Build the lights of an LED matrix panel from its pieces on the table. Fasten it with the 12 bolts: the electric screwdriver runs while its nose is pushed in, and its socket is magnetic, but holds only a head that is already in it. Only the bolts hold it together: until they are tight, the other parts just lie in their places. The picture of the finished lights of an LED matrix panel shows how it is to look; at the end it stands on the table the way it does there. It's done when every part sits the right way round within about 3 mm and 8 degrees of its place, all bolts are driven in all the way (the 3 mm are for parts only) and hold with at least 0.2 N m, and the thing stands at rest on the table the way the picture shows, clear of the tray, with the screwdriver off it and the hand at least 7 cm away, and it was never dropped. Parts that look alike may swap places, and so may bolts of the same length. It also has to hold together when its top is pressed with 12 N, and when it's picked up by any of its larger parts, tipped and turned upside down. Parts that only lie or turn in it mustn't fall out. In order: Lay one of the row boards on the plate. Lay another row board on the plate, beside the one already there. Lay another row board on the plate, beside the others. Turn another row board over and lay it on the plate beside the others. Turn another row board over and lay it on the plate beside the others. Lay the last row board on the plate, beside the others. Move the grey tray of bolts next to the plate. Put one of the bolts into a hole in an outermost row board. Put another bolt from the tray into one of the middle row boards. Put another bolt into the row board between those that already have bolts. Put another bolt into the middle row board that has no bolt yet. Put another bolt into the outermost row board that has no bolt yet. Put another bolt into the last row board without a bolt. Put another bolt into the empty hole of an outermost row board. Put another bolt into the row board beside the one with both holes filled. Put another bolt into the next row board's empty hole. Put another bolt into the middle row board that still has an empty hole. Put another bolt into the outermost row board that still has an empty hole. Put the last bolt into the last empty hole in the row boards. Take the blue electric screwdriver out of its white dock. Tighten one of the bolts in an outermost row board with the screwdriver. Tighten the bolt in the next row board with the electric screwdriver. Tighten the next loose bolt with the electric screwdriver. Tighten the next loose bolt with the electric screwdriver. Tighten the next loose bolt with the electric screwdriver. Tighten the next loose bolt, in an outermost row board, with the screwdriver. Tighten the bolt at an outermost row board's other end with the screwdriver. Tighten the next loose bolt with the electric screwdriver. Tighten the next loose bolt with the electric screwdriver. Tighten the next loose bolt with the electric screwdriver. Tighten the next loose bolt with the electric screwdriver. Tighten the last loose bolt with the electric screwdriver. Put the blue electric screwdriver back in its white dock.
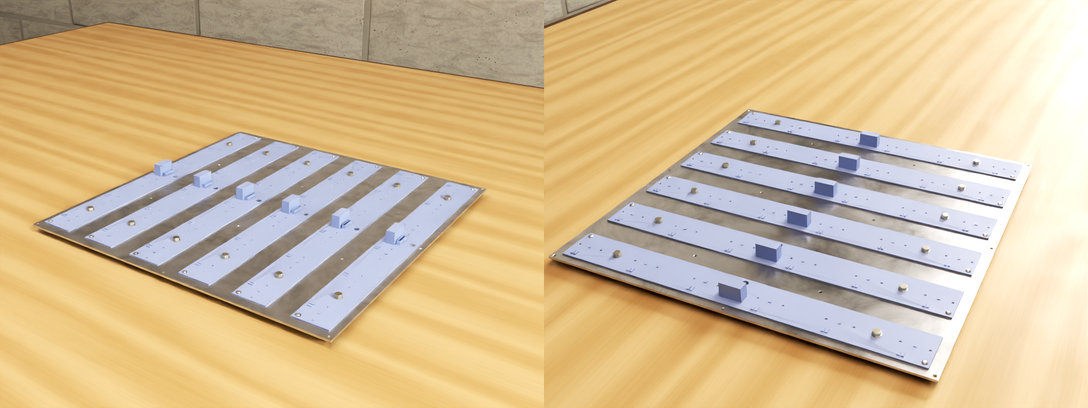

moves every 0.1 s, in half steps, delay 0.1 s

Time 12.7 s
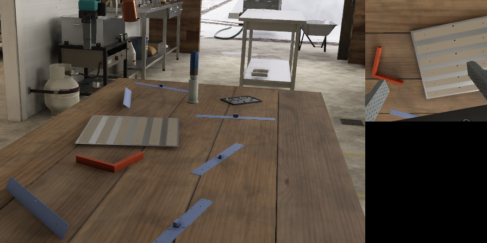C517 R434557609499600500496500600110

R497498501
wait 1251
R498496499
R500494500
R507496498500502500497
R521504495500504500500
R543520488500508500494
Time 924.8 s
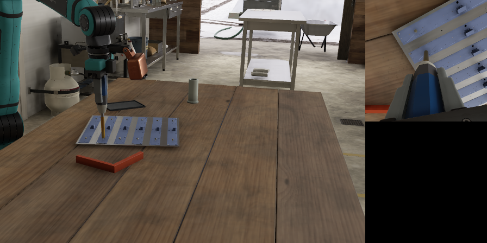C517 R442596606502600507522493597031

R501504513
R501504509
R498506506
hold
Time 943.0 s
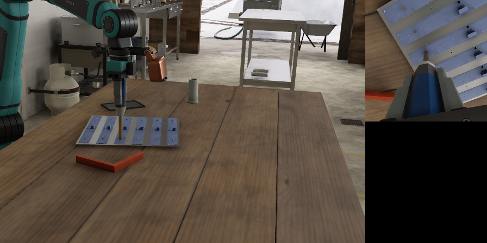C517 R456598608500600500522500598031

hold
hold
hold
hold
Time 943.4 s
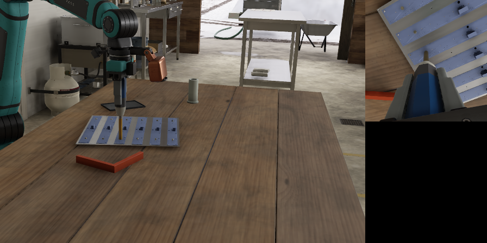C517 R456598608500600500522500598031

hold
hold
hold
hold
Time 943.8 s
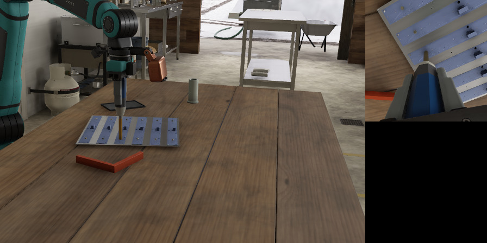C517 R456598608500600500522500598031

hold
hold
hold
hold
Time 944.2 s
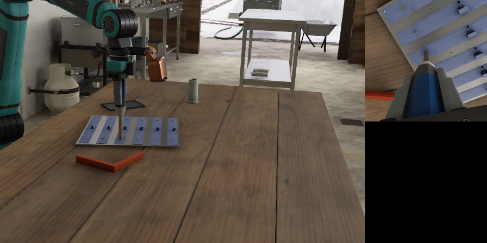C517 R456598608500600500522500598031

hold
hold
hold
hold
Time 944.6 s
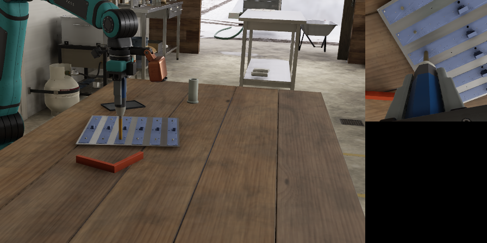C517 R456598608500600500522500598031

hold
hold
hold
hold
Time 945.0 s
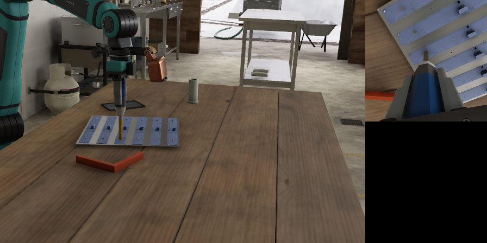C517 R456598608500600500522500598031

hold
hold
hold
hold
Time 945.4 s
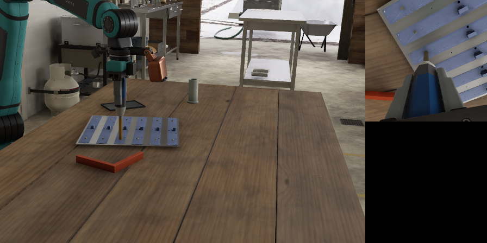C517 R456598608500600500522500598031

hold
hold
hold
hold
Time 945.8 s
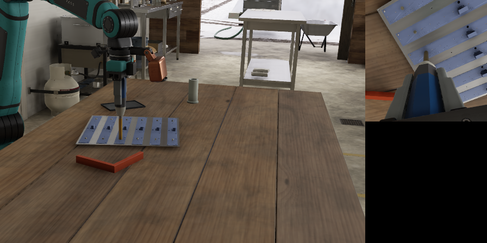C517 R456598608500600500522500598031

hold
hold
hold
hold
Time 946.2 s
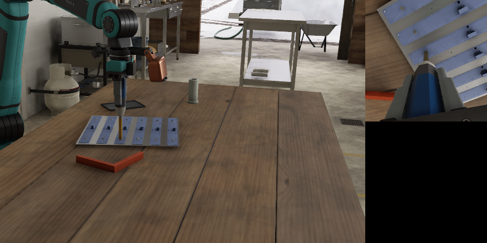C517 R456598608500600500522500598031

hold
hold
hold
hold
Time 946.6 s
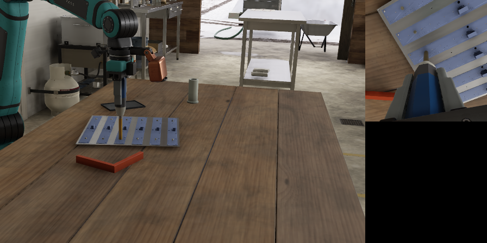C517 R456598608500600500522500598031

hold
hold
R498500506
R498498506
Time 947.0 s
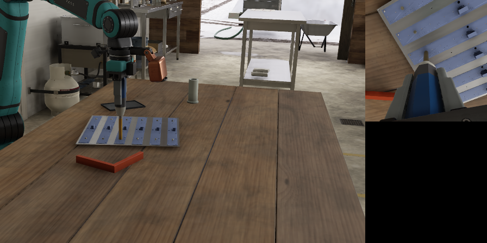C517 R456598608500600500522500598031

R498494506
R500492506
R502494511497500501500
R503496520490500503500
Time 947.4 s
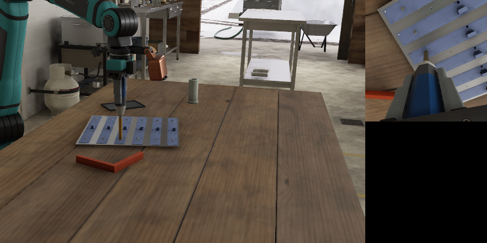C517 R456598608500600499522501598031

R505496532482500504500
R505498538475500504500
R508498541471500504500
R509500544470500506500
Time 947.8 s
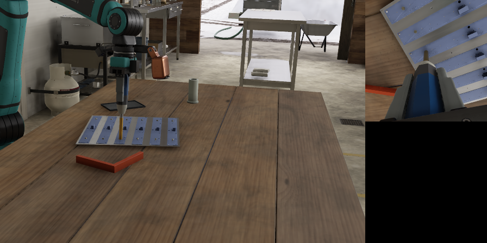C517 R457598612496599486521515597031

R509500544470500506500
R507500543472500507500
R505498538477500504500
R501496530480500503500
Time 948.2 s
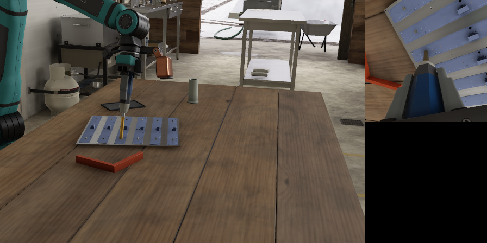C517 R458599618493595469521532593031

R501492520
R498486510
R499480502500500500500
R501474496504500500500
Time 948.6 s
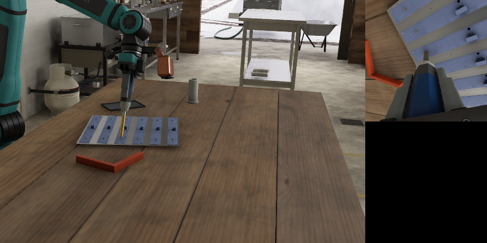C517 R458598621491592461520540590031

R511472489511500498500
R518472481518500496500
R526476469526500493500
R532482461533500493500
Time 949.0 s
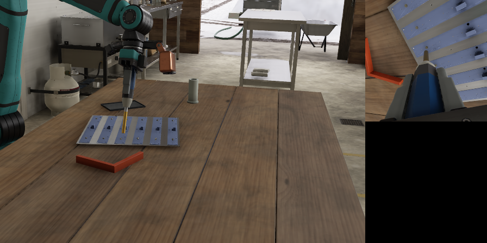C517 R460595620492594466520535591031

R535486458538500491500
R538490456538500491500
R535490462535500492500
R532492467531500492500
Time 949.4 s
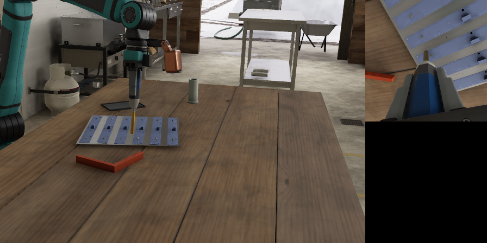C517 R466593612497599487522513597031

R524492477522500493500
R514492486514500497500
R506492496507500498500
hold
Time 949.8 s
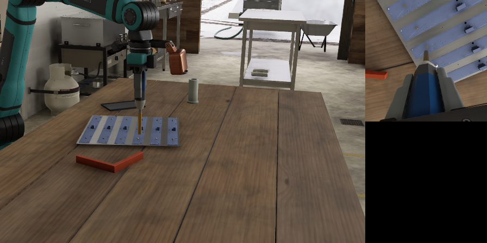C517 R470592608500600500522500598031

R500496500
hold
hold
hold
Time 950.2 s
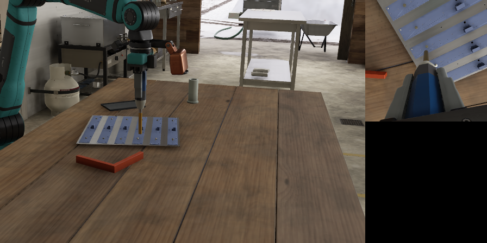C517 R471592608500600501522499598031

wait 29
R492496505499500497500
R483500511495500492500
R475502516492500486500
R469504520489500483500
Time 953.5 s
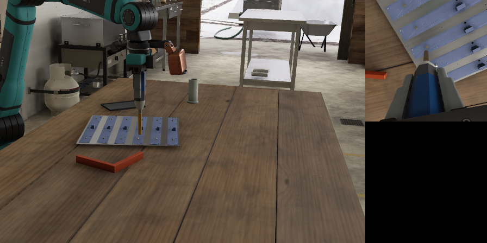C517 R470593609502600500522500598031

R466506522489500483500
R467508520489500483500
R472508517490500486500
R483506511493500489500
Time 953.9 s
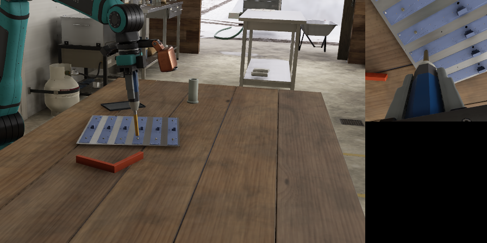C517 R465595611510599494522503597031

R493504506
R500504504
hold
R501500503
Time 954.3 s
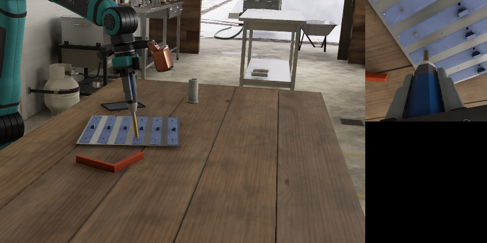C517 R464597612515599492522505597031

R502496501
R504498500
R504498500
R504498500
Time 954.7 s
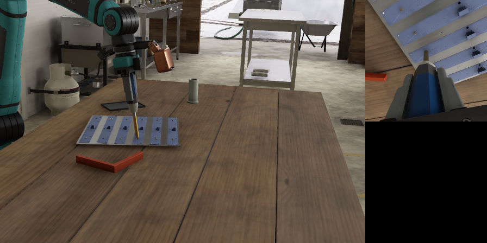C517 R464597612515599491523505597031

hold
R503498499
R504496500502500501500
R508496496504500506500
